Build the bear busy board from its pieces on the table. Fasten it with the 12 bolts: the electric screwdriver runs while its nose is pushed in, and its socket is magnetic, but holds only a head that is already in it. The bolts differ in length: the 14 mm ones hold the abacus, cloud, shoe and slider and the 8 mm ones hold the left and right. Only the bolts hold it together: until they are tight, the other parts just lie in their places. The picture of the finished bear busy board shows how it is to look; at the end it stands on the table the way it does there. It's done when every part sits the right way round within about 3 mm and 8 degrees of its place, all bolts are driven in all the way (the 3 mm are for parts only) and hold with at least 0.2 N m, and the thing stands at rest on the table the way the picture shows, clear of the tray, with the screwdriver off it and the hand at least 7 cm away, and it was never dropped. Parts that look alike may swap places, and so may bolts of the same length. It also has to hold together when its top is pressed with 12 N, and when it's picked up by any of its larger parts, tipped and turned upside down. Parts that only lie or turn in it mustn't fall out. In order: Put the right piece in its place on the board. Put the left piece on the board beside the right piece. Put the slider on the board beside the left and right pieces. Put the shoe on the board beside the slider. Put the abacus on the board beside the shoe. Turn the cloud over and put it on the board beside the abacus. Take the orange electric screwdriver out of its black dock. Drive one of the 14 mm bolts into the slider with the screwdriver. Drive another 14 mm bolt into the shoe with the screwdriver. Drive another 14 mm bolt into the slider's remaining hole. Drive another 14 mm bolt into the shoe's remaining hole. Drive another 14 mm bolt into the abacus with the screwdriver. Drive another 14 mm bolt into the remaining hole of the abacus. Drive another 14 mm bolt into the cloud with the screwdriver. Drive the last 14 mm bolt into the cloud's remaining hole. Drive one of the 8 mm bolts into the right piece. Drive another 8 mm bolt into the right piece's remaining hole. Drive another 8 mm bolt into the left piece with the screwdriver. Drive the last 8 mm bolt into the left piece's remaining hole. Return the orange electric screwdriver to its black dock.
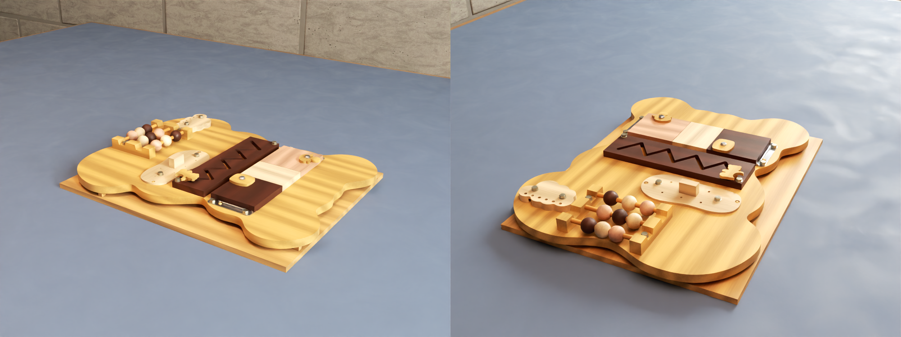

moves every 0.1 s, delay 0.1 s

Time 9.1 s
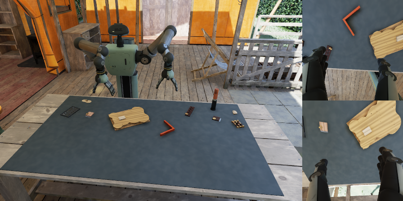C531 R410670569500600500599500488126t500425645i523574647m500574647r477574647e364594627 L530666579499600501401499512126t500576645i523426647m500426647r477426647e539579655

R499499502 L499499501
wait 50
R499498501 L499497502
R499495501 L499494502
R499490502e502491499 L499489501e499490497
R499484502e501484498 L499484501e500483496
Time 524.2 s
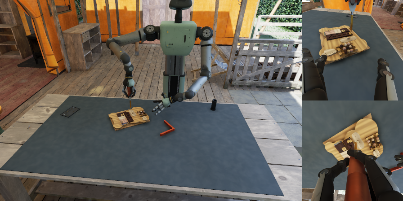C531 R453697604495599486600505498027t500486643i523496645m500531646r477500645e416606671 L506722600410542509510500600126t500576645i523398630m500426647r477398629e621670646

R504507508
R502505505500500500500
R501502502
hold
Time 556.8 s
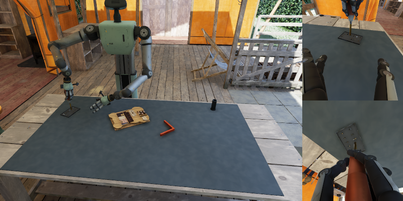C531 R321707612486599493571505430028t500486643i523496645m500531646r477499645e290613673 L377722610410542508509500600126t500576645i523398630m500426647r477398629e491670657

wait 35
R503501502499501500500
R504504504499501499500
R505506505
R505507506500500499500
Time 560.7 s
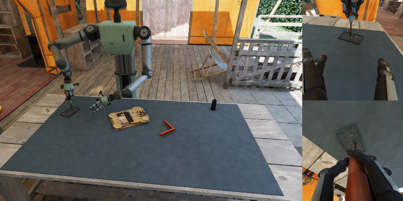C531 R322708613486599492571504429028t500486643i523496645m500531646r477499645e290613673 L377722610410542508509500600126t500576645i523398630m500426647r477398629e491670656

R504506504
R503504502
R502502501
R501501501
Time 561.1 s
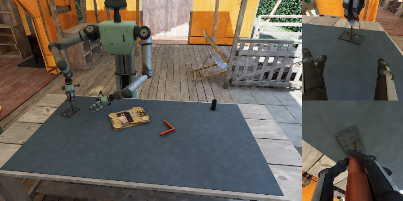C531 R323712614487599492571504429028t500486643i523496645m500531646r477499645e290615673 L377722610410542508509500600126t500576645i523398630m500426647r477398629e491670656

hold
hold
hold
hold
hold
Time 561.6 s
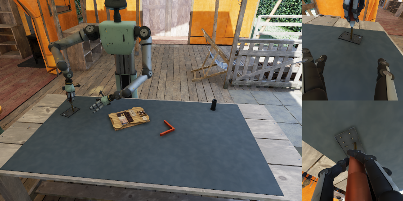C531 R323712614487599492571504429028t500486643i523496645m500531646r477499645e290615674 L377722610410542508509500600126t500576645i523398630m500426647r477398629e491670656

hold
R501499501499499500500
R501499500499495500500
R500499499500490500500
R499499496500482500500
R499499493500475500500
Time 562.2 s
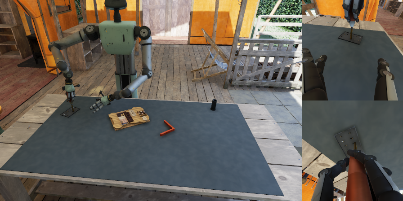C531 R323712613488599491578503438028t500486643i523496645m500531646r477499645e290614675 L377722611410542508509500600126t500576645i523398630m500426647r477398629e491670656

R498498492500470500500
R498498491499466500500
R498498491499464500500
R499498492500465500500
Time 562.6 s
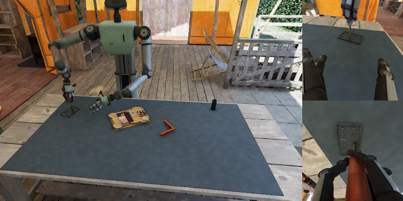C531 R322712609494599486598503481028t500486643i523496645m500531646r477499645e289612677 L377722610410542508509500600126t500576645i523398630m500426647r477398629e491670656

R499498491500465500500
R499498490499464500500e500496495
R500498489499464500500
R500498490500465500500
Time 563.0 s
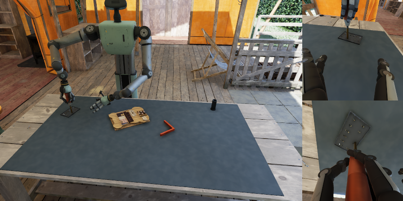C531 R321712605502599485594503534028t500486643i523496645m500531646r477499645e288611675 L377722610410542508509500600126t500576645i523398630m500426647r477398629e492671657

R501498491500465500500
R500498492499465500500
R500498492499465500500
R501498493500464501500
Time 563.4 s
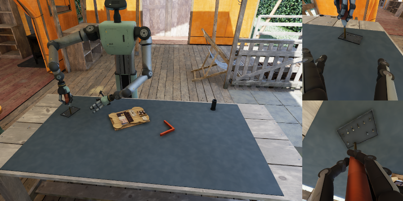C531 R321712600510599488563503578028t500486643i523496645m500531646r477499645e290611672 L377722610410542508509500600126t500576645i523398630m500426647r477398629e492671657

R502498493500465501500
R503497493500467500500
R503497492500473500500
R503498491500480500500e508499483
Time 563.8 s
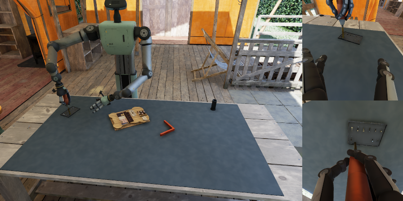C531 R321712597514599495517503599028t500486643i523496645m500531646r477499645e292612665 L377722610410542508509500600126t500576645i523398630m500426647r477398629e492671657

R503498492
R503498493500500501500
R505498496500504501500
R506498497499506500500
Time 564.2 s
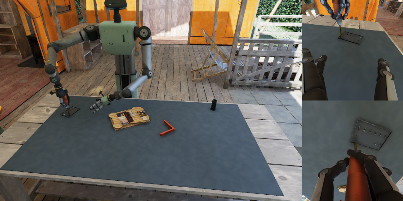C531 R322712593514599497506503600028t500486643i523496645m500531646r477499645e294612661 L377722610410542508509500600126t500576645i523398630m500426647r477398629e492670657

R505498499499506500500
R504499501500504500500
hold
hold
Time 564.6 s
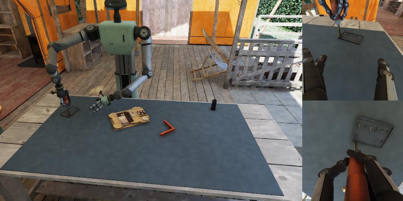C531 R323712592514599495513503599028t500486643i523495645m500531646r477499645e295612661 L377722611410542508509500600126t500576645i523398630m500426647r477398629e492670657

R502499501
hold
hold
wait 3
R502498501499497499500
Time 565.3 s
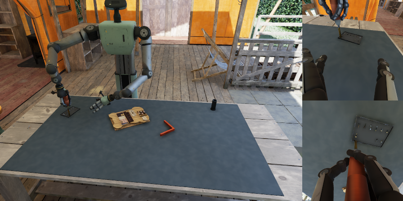C531 R324712592513599496513503599028t500486643i523495645m500531646r477499645e295612661 L377722610410542508509500600126t500576645i523398630m500426647r477398629e492670657

R502498501499494499500
R501497501500490499500
R501496501500486499500
R501494501499487500500
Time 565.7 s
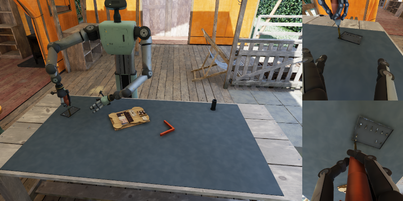C531 R324712593515599498498503600028t500486643i523495645m500531646r477499645e295612660 L377722610410542508509500600126t500576645i523398630m500426647r477398629e492670657

R502491502499490500500
R502490503500494500500
R503489504500497500500
R504490504
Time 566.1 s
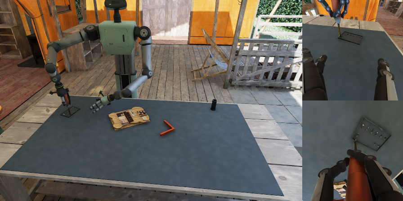C531 R325708594515599499487503599028t500486643i523495645m500531646r477499645e294610660 L377722610410542508509500600126t500576645i523398630m500426647r477398629e492670657

R503493503
R502495501
hold
R501498501
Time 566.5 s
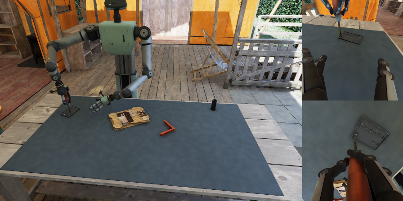C531 R325707594515599498487504599028t500486643i523495645m500531646r477499645e294610661 L377722610410542508509500600126t500576645i523398630m500426647r477398629e492670657

hold
hold
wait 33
R501497502500502500500
R501497504500508500500
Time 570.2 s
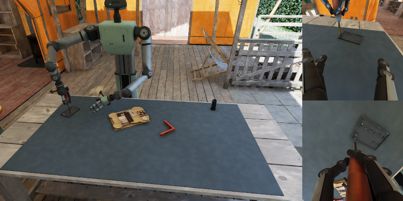C531 R325707594515599498488504599028t500486643i523495645m500531646r477499645e294610661 L377722610410542508509500600126t500576645i523398630m500426647r477398629e492670657

R501496507499516500500
R501495510498526499500
R501495512498535499500
R503495514498543498500
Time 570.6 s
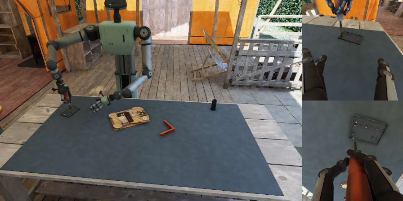C531 R325706597514599491526506596028t500486643i523495645m500531646r477499645e290609669 L377722610410542508509500600126t500576645i523398630m500426647r477398629e492670657

R504495514497546496500
R503496514496545494500
R502497513496544493500
R502497514495545492500
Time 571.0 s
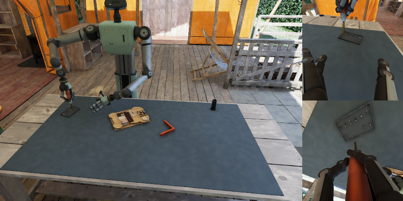C531 R326705603510597477582505557028t500486643i523495645m500531646r477499645e286607681 L377722611410542508509500600126t500576645i523398630m500426647r477398629e492670657

R503498515495546490500
R503499515494546487500
R502499515493545486500
R502501515494543485500
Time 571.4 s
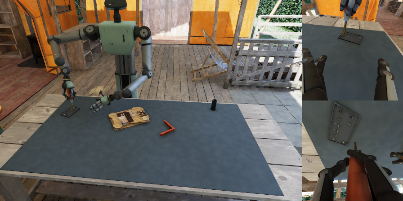C531 R326705608505592462599491491028t500486643i523495645m500531646r477499645e284603691 L377722610410542508509500600126t500576645i523398630m500426647r477398629e492670656

R503502514493541484500
R503504514492541482500
R503505515492542480500
R503505515491542478500
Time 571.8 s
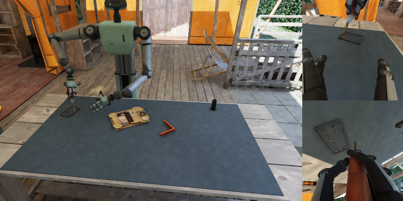C531 R327707614501586450568463437027t500486643i523495645m500531646r477499645e283600698 L377722610410542508509500600126t500576645i523398630m500426647r477398629e491670656

R502505515490540477500
R502506514490538477500
R502508514490537476500
R503509514489536474500
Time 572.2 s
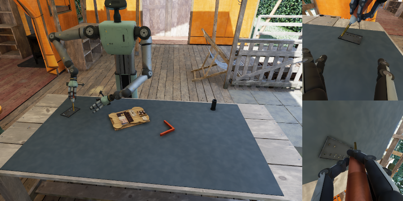C531 R328711620497578438506438421027t500486643i523495645m500531646r477499645e284602700 L377722610410542508509500600126t500576645i523398630m500426647r477398629e491670656

R503509514488537473500e504519498
R502509514488536471500
R501510513487534470500
R502512514487532471500
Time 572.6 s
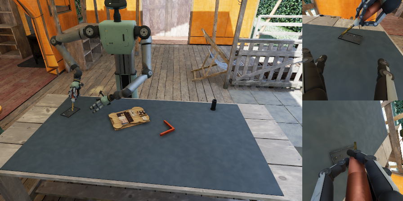C531 R328716625492569428440439448027t500486643i523495645m500531646r477499645e286611700 L377722610410542508509500600126t500576645i523398630m500426647r477398629e491669656

R502513514487530470500
R502514513486528469500
R502515512487526471500e512533501
R503515510490520477500
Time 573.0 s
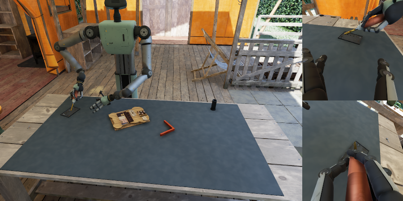C531 R328722631488558419405471493027t500486643i523495645m500531646r477499645e290624702 L377722610410542508509500600126t500576645i523398630m500426647r477398629e491670656

R503512505493513485500
R502508503496507492500
R501505501499503497500
hold
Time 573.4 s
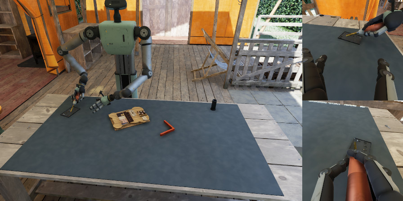C531 R329727632486554417401486507027t500486643i523495645m500531646r477499645e293631702 L377722610410542508509500600126t500576645i523398630m500426647r477398629e491670656

hold
hold
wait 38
R501500499
R501501495
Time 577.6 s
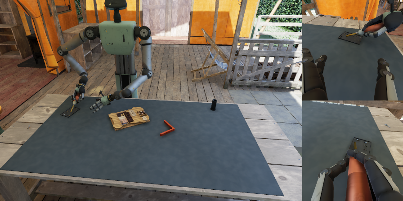C531 R329727632486554417401486507027t500486643i523495645m500531646r477499645e293631702 L377722610410542508509500600126t500576645i523398630m500426647r477398629e491670656

R501502491
R501503490
R501504491
R501504494
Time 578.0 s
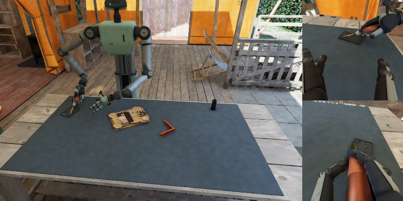C531 R329729627486554417401486507027t500486643i523495645m500531646r477499645e294633700 L377722610410542508509500600126t500576645i523398630m500426647r477398629e491670656

R501503498
R501503499
R502502498
R503501497
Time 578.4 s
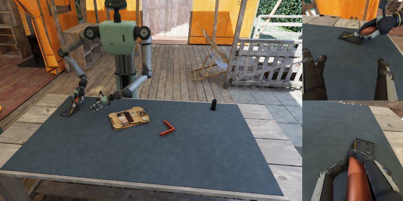C531 R329731626486554417401486507027t500486643i523495645m500531646r477499645e295634700 L377722611410542508509500600126t500576645i523398630m500426647r477398629e491670656

R502500496
R502499496
R502498497
R501499498
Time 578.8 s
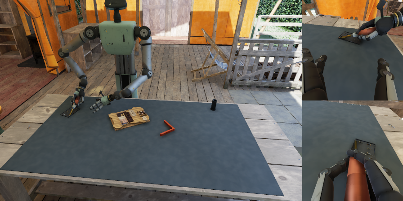C531 R329732624486554417401485508027t500486644i523495645m500531646r477499645e296635699 L377722610410542508509500600126t500576645i523398630m500426647r477398629e491670656

hold
hold
hold
hold
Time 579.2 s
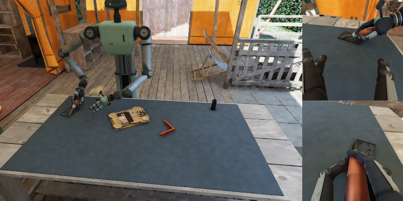C531 R329732623486554417401485508027t500486644i523495645m500531646r477499645e296635699 L377722610410542508509500600126t500576645i523398630m500426647r477398629e491670656

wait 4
R501499500
hold
R501499499
hold
hold
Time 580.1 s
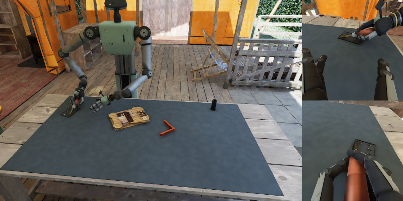C531 R329732623486554417401485508027t500486644i523495645m500531646r477499645e296635699 L377722611410542508509500600126t500576645i523398630m500426647r477398629e491670656

R501499499501498504500
R501500500502495510500
R501500500503493515500
R500500500503492517500
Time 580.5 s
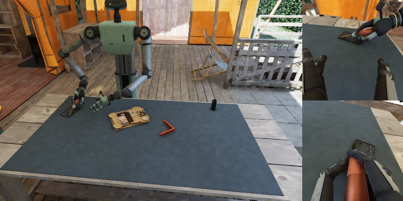C531 R329732623483554418404473502027t500486644i523495645m500531646r477499645e296636699 L377722611410542508509500600126t500576645i523398630m500426647r477398629e491670656

R500500500503492517500
R500500500503492517500
R500500500504492517500
R500500500504492517500
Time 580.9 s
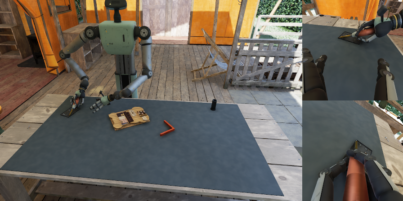C531 R328733623479553418414449489028t500485644i523494645m500530646r477498645e298639698 L377722611410542508509500600126t500576645i523398630m500426647r477398629e491670656

R500500499503492517500
R500500500503492517500r500501500
R499500500503492517500r500501500
R499500500503492517500
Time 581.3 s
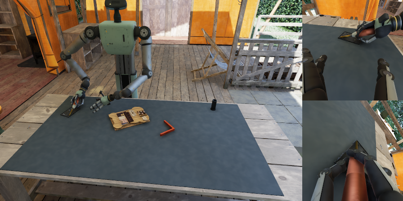C531 R328733624475551417432430478028t500485644i523494645m500530646r477498645e300641698 L377722611410542508509500600126t500576645i523398630m500426647r477398629e491670656

R499499500504492517500t500522489
R499500499504492517500
R499500499503492517500
R499499500503492517500i500501500
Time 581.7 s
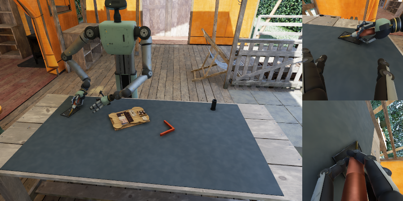C531 R327733624472548417455417468027t500485644i523494645m500530646r477498644e302644698 L377722611410542508509500600126t500576645i523398630m500426647r477398629e491670656

Rr500501501
R501499499500501496500
R502499499498506487500
R502498499498507484500
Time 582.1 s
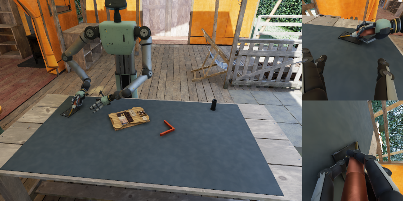C531 R327733624472548416453417468027t500485644i523495644m500530646r477498645e302644698 L377722611410542508509500600126t500576645i523398630m500426647r477398629e491670656

R502498499498507483500i500501501
R501498499498507482500
R501499499498507483500
R501498499498507483500
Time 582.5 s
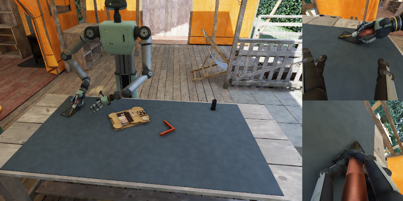C531 R328733624476551417431431478028t500485644i523495645m500530646r477498645e300641699 L377722611410542508509500600126t500576645i523398630m500426647r477398629e491670656

R502498498498508483500
R502498498498508483500
R501498499497507483500
R501497499497507483500
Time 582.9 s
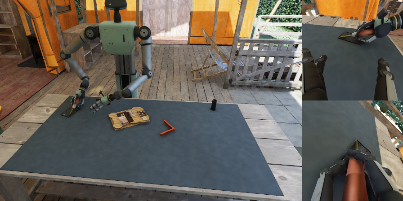C531 R328733623479553418414450490027t500485644i523495645m500530646r477499645e298639700 L377722611410542508509500600126t500576645i523398630m500426647r477398629e491670656

R501498499498507483500
R501497499498507483500r500499499
R501497498498507483500
R501497498498507483500
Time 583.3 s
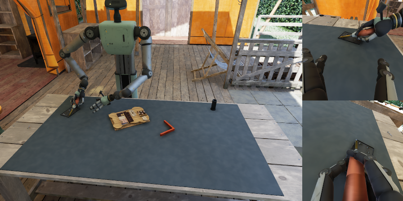C531 R329732623484554418404474502027t500485644i523495645m500530646r477499645e297637701 L377722611410542508509500600126t500576645i523398630m500426647r477398629e491670656

R500498499498506487500
hold
R501499500500500498500
hold
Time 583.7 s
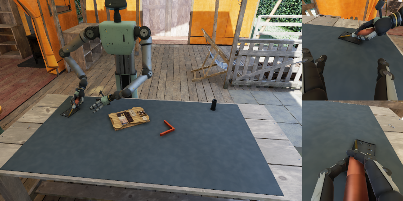C531 R329732623486554417401486508027t500485644i523495645m500530646r477499645e296636702 L377722611410542508509500600126t500576645i523398630m500426647r477398629e491670656

hold
hold
hold
Re530519584
hold
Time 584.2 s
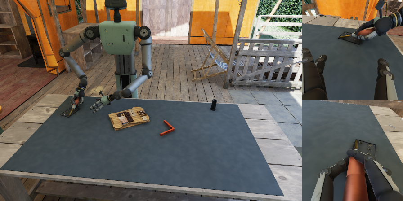C531 R331732622487554417401487507028t500485644i523494645m500531645r477498644e298637706 L377722610410542508509500600126t500576645i523398630m500426647r477398629e491670656

Rr500502501
R485496504t500522488
Rm500466489
Rr500499500
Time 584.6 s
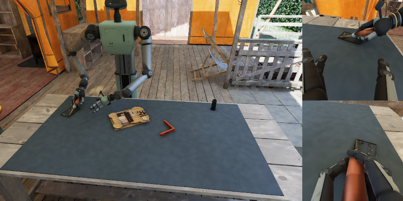C531 R329732623486554417401486508027t500486644i523495645m500531646r477500646e304641723 L377722611410542508509500600126t500576645i523398630m500426647r477398629e491670656

Rt500521489
hold
Rr500498499
hold
hold
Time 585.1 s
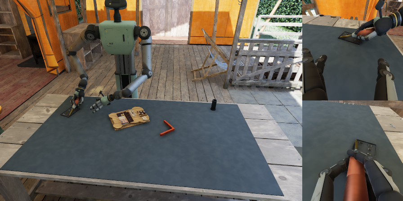C531 R329732623486554417401486507027t500486643i523495645m500531646r477500646e304640723 L377722611410542508509500600126t500576645i523398630m500426647r477398629e491670656

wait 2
R500498501
R499496502
R500494504
R500492506
R500487506501499501500
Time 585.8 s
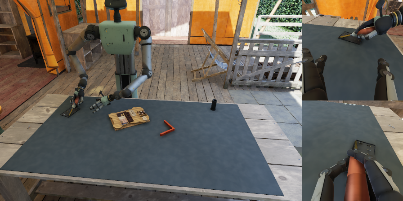C531 R329731623486554417401486507027t500486643i523495645m500531646r477500646e302638724 L377722610410542508509500600126t500576645i523398630m500426647r477398629e491670656

R500483505502497504500
R499480500506492512500
R497480494512486519500
R495480486516479526500
